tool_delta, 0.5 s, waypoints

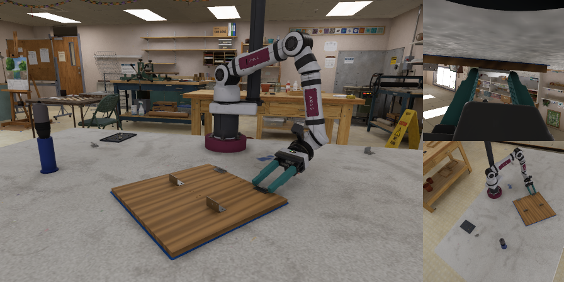R 138 270 602, -73 37 -58, 62 0 -78, 41. Camera 295, 0 26 97, 100 -2 0

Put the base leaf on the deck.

R502500501500500500515
